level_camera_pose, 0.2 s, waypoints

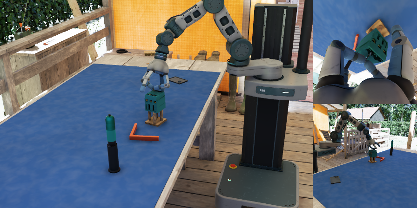R -37 667 1679, -24 89 -39, 85 0 -53, 3, tips 0 -11 127, 97 0 156, 0 11 127, -97 0 155. Base. Camera 823, -1 40 92, 100 3 0
R491667670476589461585500447003t500500500i500500500m500500500r500500500 B500500500

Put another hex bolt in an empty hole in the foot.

R491668670476589461585500447000t500502498i501500499m500495496
